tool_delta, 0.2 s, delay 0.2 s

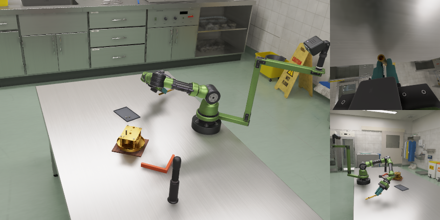R 63 1038 2073, 54 66 52, -72 4 70, 12. Camera 1079, 3 50 87, 100 -7 0

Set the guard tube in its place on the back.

R551451442499500488489
